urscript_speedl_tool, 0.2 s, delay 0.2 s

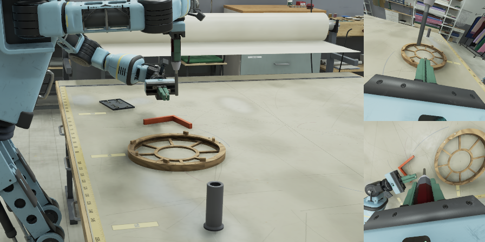R -12 338 1960, 4 100 8, 17 7 -98, 32. L -46 497 2026, 23 14 -96, -97 0 -24, 2. Base. Camera 620, 1 28 96, 100 -2 0

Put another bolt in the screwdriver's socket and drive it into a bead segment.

speedl(in_tool([-0.025, -0.094, -0.008, -0.07, -0.05, 0.00]), a=5) # right
rq_move(255) # right
speedl(in_tool([0.000, 0.000, 0.000, 0.00, 0.00, 0.00]), a=5) # left
rq_move(255) # left
set_base([0.000, 0.000, 0.00])
